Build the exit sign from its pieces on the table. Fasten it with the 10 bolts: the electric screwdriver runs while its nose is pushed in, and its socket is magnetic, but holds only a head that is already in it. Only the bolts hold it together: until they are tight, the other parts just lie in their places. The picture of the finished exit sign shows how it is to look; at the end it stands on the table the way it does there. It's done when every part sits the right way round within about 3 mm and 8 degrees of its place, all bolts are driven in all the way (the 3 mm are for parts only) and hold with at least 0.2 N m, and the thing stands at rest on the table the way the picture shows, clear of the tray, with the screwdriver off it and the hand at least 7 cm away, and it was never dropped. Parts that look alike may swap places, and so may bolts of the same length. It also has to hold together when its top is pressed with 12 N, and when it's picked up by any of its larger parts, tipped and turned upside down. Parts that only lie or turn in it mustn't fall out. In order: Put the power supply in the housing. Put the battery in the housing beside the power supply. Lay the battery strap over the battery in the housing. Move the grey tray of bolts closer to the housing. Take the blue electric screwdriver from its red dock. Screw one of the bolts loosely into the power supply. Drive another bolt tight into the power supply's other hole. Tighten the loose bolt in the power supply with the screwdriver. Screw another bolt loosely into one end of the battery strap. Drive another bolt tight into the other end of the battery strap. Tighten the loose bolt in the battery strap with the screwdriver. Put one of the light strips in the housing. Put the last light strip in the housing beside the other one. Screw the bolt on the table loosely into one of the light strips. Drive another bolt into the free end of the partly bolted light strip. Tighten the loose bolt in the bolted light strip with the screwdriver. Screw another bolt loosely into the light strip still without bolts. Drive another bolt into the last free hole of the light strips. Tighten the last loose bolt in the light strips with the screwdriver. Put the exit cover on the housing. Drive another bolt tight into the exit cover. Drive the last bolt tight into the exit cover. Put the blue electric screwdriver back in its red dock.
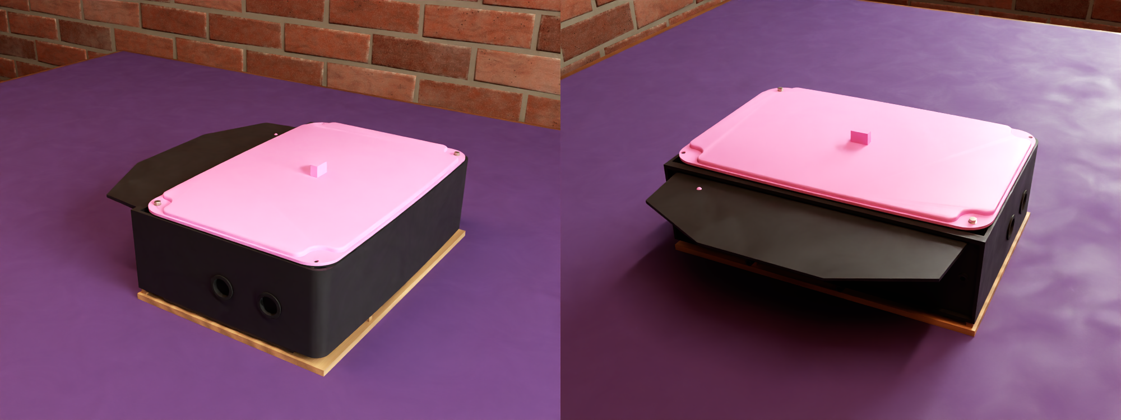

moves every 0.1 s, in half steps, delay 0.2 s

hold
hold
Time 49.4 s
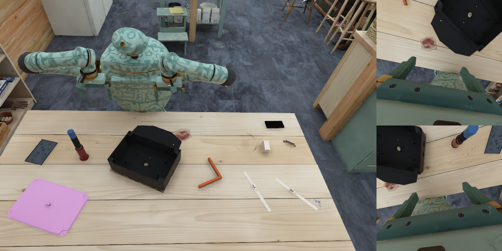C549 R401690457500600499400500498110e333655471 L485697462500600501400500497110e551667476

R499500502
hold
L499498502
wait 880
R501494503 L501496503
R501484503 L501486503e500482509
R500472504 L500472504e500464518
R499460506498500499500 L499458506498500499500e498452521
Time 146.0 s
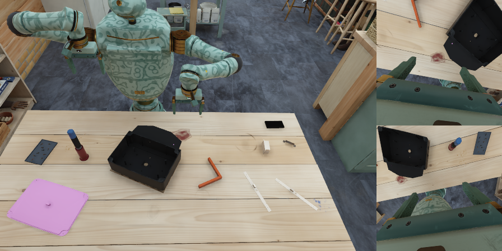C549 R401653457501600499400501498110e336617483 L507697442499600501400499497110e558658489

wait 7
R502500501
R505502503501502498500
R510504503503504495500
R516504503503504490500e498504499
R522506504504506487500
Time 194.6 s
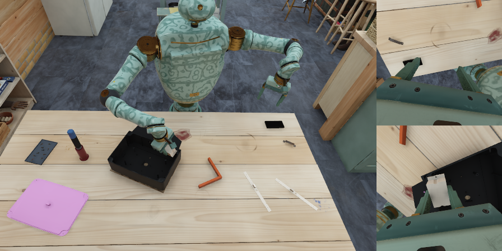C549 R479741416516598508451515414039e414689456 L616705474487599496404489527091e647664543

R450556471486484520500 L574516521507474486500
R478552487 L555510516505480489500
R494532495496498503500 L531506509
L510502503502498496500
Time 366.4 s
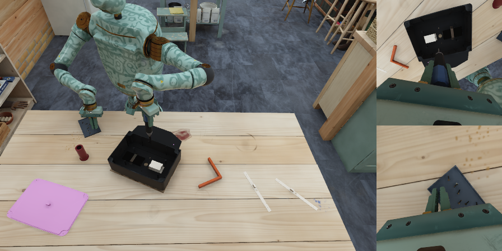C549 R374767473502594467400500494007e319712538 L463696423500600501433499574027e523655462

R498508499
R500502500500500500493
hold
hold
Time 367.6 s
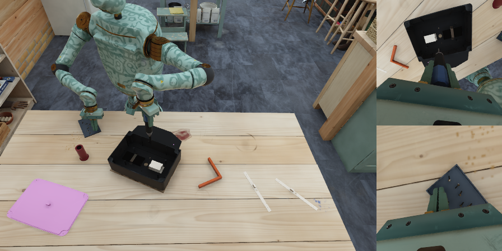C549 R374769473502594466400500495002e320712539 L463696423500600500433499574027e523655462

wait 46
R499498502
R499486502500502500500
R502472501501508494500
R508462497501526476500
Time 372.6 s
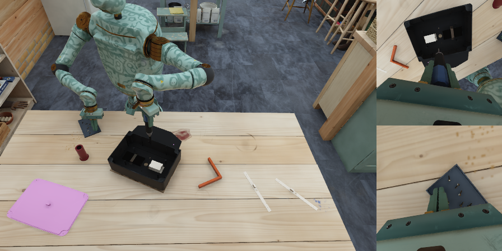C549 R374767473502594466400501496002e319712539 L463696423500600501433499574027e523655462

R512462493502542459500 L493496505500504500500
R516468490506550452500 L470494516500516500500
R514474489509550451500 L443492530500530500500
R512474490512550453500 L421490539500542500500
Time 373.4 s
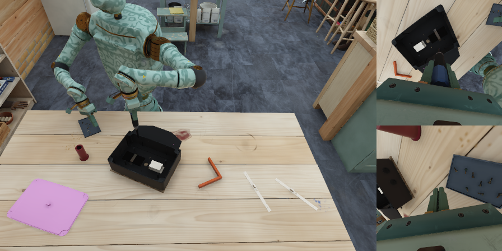C549 R380754468540585466442552562002e317715545 L438694435500600500472500596027e510652453

R513474491528542452500 L404488551500552500500
R513472491532540453500 L403486552500550500500
R512472493534540454500 L404488551499550502500
R514472494536538453500 L405490549499552502500e401504480
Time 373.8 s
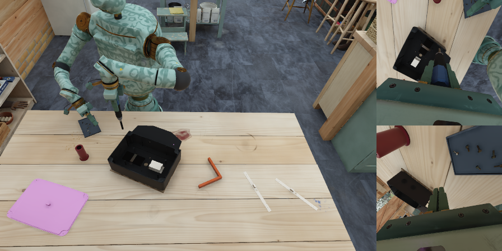C549 R383748466556576467480551584002e317716547 L420692445501600500506500600027e491649445

R512470493539534452500 L405490549500552500500
R513468491543532454500 L403488548500550500500
R512472493543528459500e502508492 L409490544499546502500
R510476494534520468500 L430492534499538502500
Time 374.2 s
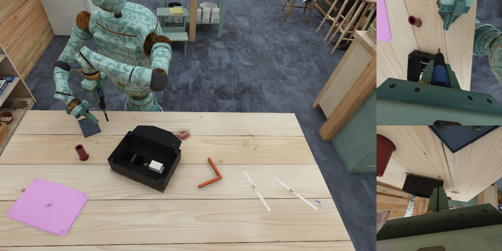C549 R385742464573562471520522595002e319715547 L398690456501600500544500590027e468649443

R507482495522514477500 L455494524499526502500
R505490498511506487500 L478494514499514502500
hold
hold
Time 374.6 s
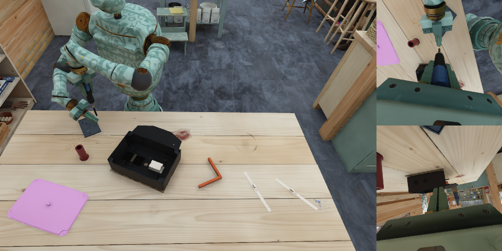C549 R387738463581552473532500595002e319716546 L387689462500600499562501578027e456650444

hold
hold
R499498502
hold
hold
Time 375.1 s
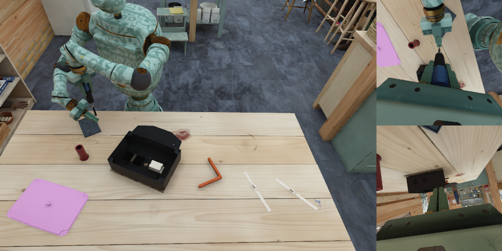C549 R387738463581553473532500595002e319716546 L387689462500600499562501578027e456650444

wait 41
L502500501
L501506503
L499516502
L499526502
L499528502
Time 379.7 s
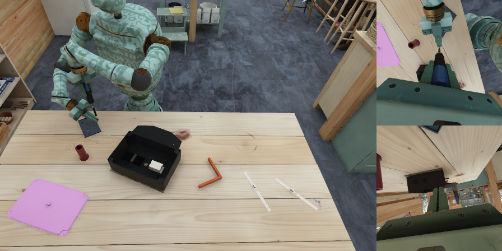C549 R387738463581553473532500595002e319716546 L387692462500600499562501578027e456651444

L499520502
L499512502
L501506503
L501502503500504500500
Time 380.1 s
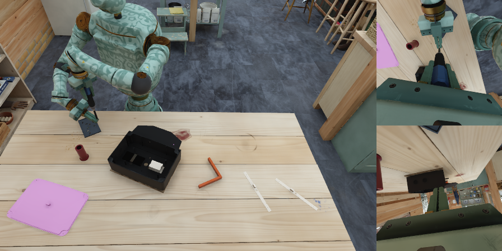C549 R387738463581553473532500595002e319716546 L387697462500600499562501578027e456655443

L502500501500518500500
L500500500500534500500e496524498
L499500502500538500500
L499500502500538500500
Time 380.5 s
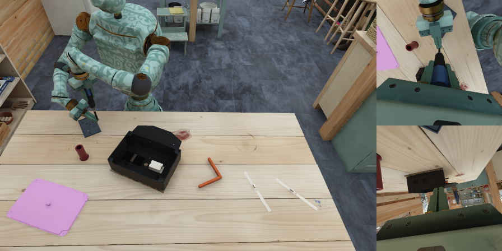C549 R387738463581553473532500595002e319716546 L387698462500600499572501569027e455658443

L501498503500538500500
L501498503500538500500
L502498501500540500500
L500500500500530500500
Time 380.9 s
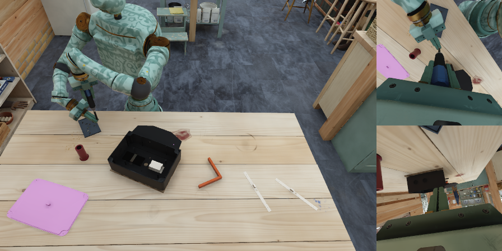C549 R387738463581553473532500595002e319717546 L387698463499600499589501545027e455662443

L502498501500498500500
L501498503500472500500
L501498503502462501500
L499498502502460501500e502490501
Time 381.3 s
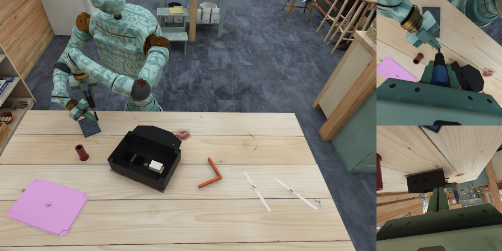C549 R387738463581552473532500595002e319717546 L387698463499600499590501543027e455662443

L499498502500462500500
R502498501 L501498503500462500500
L502498501502460501500
L502496501502462501500
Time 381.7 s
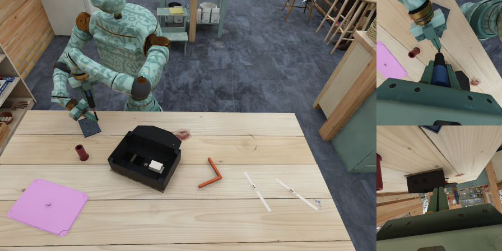C549 R387738463581553473532500595001e319716546 L386698463500600499576501565027e455659443

L501496503500462500500
L500496504500462500500e499488502
L499498502500462500500
L499498502500462500500
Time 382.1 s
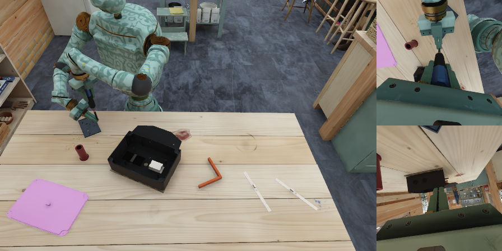C549 R387738463581552473532500595002e319716546 L387698462500600499554501584027e456655443

L500498500500462500500
L500498500500462500500
L500498500500462500500
L501498503500466500500
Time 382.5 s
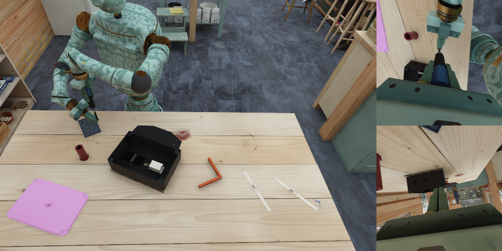C549 R387738463581553473532500595002e319716546 L387698462500600500523500597027e456652443

L501498503500480500500
hold
hold
hold
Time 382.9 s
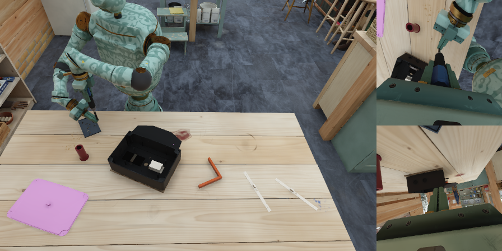C549 R387738463581553473532500595001e319716546 L387698462501600500507500600027e456650444

hold
hold
hold
hold
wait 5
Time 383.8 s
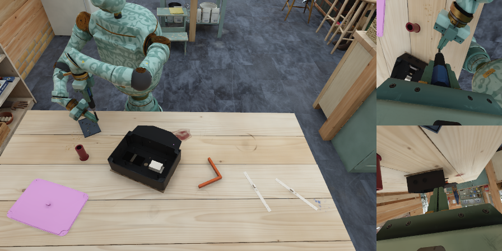C549 R387738463581553473532500595000e319716546 L387699462501600499507500600027e456650444

hold
hold
hold
hold
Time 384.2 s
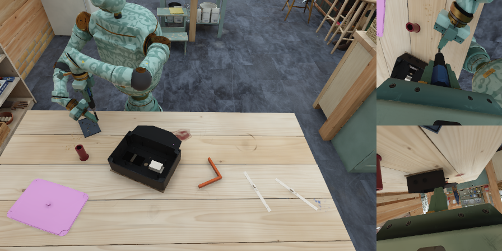C549 R387738463581553473532500595000e319716546 L387698462501600500507500600027e456650444

hold
hold
hold
hold
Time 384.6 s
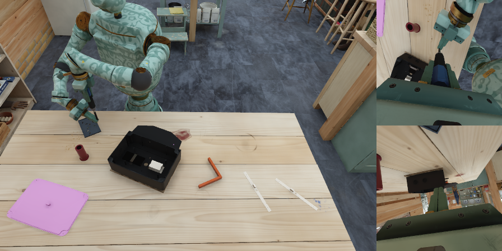C549 R387738463581553473532500595000e319716546 L387698462501600499507501600026e456649444

hold
hold
hold
hold
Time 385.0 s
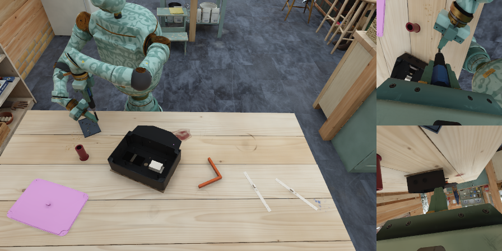C549 R387738463581553473532500595000e319716546 L387699462501600499507501600027e456650444

hold
hold
L500500500500500500500
L500496500
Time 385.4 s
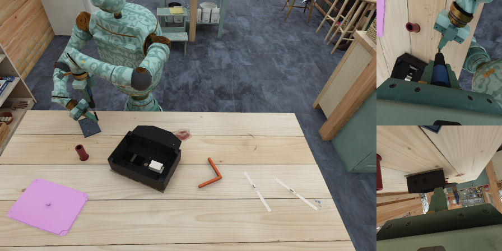C549 R387738463581553473532500595000e319716546 L387698462501600500507500600026e456650444

hold
hold
L501498503
hold
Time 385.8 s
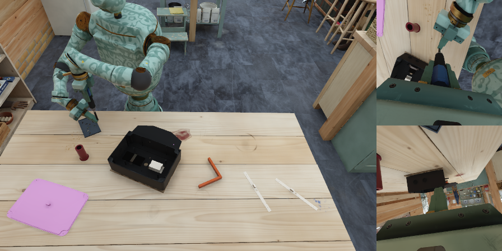C549 R387738463581553473532500595000e319716546 L387698462501600500507500600026e456649444

hold
hold
hold
hold
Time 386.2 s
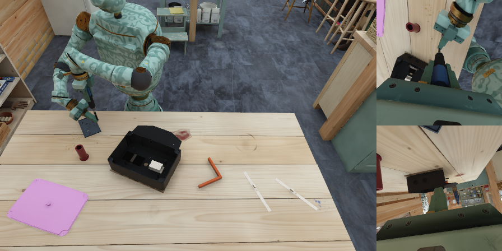C549 R387738463581553473532500595000e319716546 L387698462501600499507501600026e456649444

hold
hold
hold
hold
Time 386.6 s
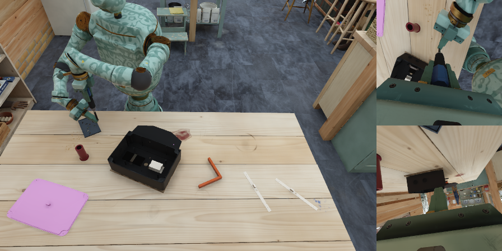C549 R387738463580553473532500595000e319716546 L387698462501600499507501600027e456649444

hold
hold
hold
hold
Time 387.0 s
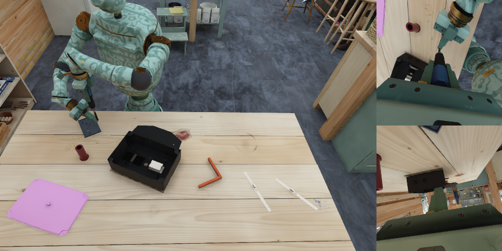C549 R387738463581553473532500595000e319716546 L387698462501600499507501600027e456649444

hold
hold
hold
hold
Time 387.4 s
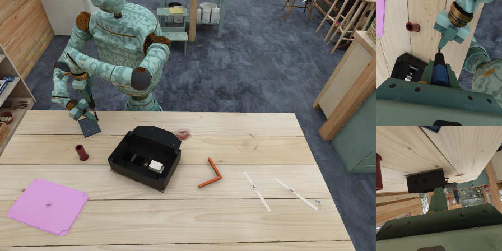C549 R387738463581553473532500595000e319716546 L387698462501600499507501600026e456649444

hold
hold
hold
hold
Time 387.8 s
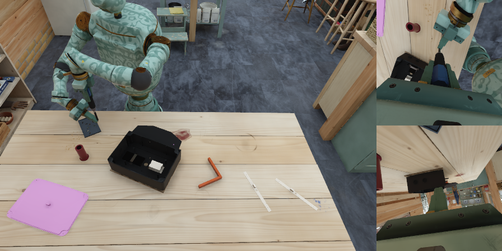C549 R387738463581553473532500595000e319716546 L387698462501600499507501600026e456649444

hold
hold
hold
R500500500500500500514
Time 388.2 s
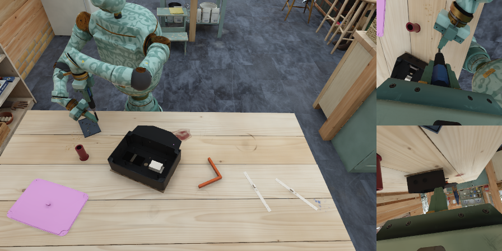C549 R387738463581553473532500595000e319716546 L387698462501600499507501600026e456649444

R500500500500500500509
hold
R501498503
L501492503
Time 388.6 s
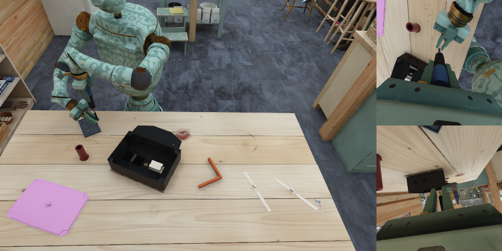C549 R387738463581553473532500595008e319716546 L387698462501600499507501600027e456649444

L501484503
R494496504 L514482494500496500500
R481488506 L537488478500488500500
R467486513497498510500 L561500461500480500500e567508491
